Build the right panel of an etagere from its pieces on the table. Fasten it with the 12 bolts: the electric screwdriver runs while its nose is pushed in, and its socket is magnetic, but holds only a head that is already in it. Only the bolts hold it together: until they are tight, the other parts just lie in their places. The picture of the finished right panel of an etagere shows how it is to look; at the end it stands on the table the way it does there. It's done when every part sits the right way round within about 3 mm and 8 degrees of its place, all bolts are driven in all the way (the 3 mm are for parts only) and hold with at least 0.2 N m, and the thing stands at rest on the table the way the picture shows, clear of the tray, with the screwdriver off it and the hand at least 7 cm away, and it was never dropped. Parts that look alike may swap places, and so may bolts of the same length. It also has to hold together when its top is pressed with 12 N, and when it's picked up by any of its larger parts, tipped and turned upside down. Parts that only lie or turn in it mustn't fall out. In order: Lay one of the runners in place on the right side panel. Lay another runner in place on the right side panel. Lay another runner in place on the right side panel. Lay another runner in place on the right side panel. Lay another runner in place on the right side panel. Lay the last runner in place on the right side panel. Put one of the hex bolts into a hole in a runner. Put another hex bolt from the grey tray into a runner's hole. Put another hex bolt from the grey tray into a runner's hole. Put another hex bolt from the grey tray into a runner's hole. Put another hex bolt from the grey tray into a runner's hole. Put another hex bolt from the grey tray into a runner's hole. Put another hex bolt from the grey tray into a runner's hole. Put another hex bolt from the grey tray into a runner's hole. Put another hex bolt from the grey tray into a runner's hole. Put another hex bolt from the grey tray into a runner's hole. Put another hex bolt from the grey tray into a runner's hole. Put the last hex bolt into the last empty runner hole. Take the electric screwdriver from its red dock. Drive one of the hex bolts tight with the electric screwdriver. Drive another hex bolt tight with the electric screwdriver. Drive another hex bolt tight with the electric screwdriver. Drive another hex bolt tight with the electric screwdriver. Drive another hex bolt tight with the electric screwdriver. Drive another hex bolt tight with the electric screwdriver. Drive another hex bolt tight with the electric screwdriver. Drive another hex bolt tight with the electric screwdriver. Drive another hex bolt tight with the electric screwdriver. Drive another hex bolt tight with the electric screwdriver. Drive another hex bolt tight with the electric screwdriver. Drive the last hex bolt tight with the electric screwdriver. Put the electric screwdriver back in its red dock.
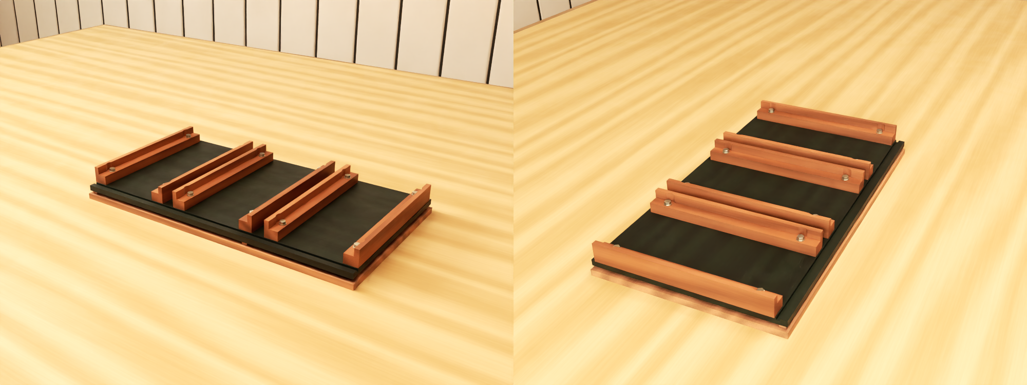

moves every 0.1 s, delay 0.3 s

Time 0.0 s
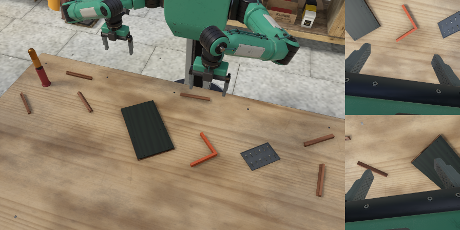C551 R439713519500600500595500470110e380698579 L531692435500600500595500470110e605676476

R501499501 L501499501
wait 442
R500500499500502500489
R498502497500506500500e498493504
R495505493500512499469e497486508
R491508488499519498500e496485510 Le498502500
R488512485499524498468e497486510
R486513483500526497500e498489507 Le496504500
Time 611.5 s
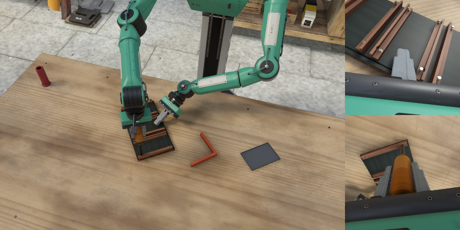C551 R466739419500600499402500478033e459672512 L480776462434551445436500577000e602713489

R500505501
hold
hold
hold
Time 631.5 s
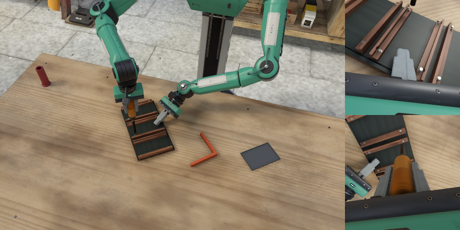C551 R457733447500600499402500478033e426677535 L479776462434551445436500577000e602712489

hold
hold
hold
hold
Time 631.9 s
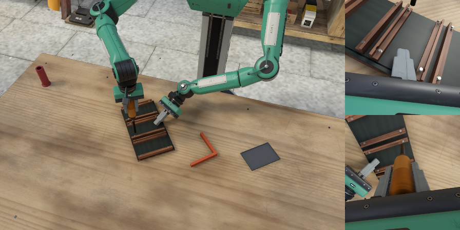C551 R457733447500600499402500478033e426677535 L479776462434551445436500577000e602712489

hold
hold
hold
hold
hold
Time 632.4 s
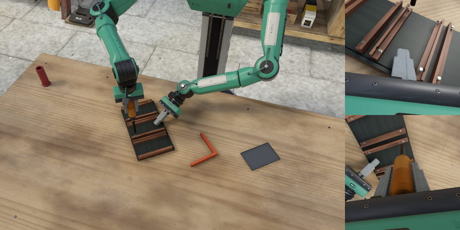C551 R457733447500600499402500478033e427677535 L479776462434551445436500577000e602712489

hold
hold
hold
hold
hold
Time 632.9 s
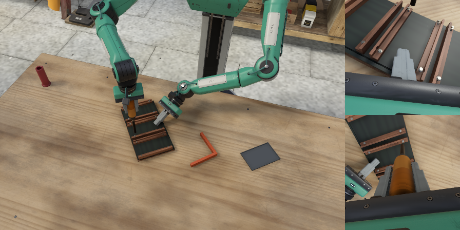C551 R457733447500600499402500478033e427677535 L479776462434551445436500577000e602712489

hold
hold
hold
hold
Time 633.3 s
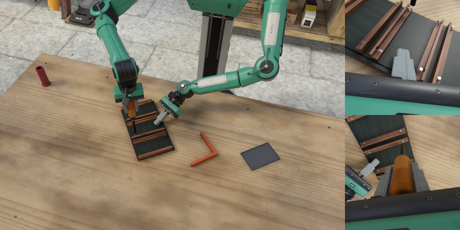C551 R457733447500600499402500478033e427677535 L479776462434551445436500577000e602712489

hold
hold
R500501496
R500503493
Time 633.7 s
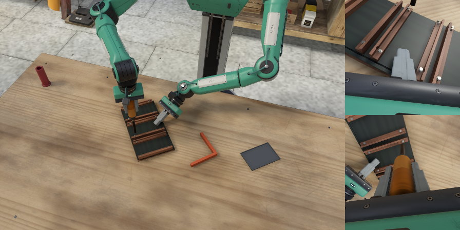C551 R457733447500600499402500478033e427677535 L479776462434551445436500577000e602712489

R500504494
R499503497
R500503500
R500502500
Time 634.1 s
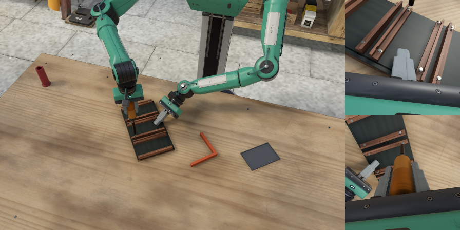C551 R457734445500600500402500478033e428677534 L479776462434551445436500577000e602712489

R500502500
R500501501
R500501502
hold
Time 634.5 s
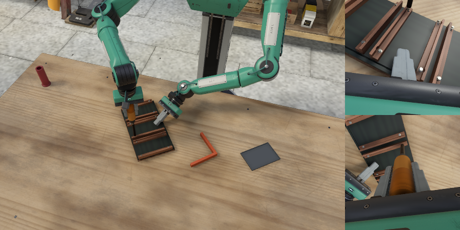C551 R457735444500600499402500478033e429678533 L479776462434551445436500577000e602712489

R499501501
hold
R500501500
hold
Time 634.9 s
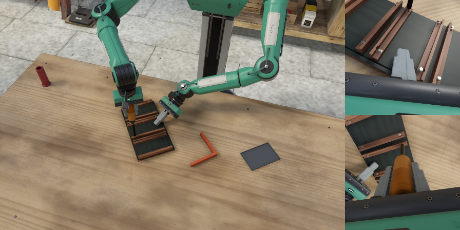C551 R457736444501600499402500478033e428678534 L479776462434551445436500577000e602712489

hold
hold
hold
hold
